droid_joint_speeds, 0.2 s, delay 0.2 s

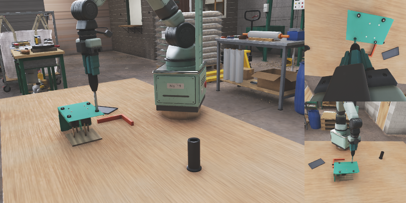R joints -41 29 21 101 -13 52 2, 262 367 284, -1 -1 -100, 91 -42 0, 34. Camera -294 1335 479, 30 -91 -29, -95 -30 -5

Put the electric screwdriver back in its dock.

[-0.02, -0.15, 0.09, -0.08, 0.05, 0.24, -0.10, 0.75]
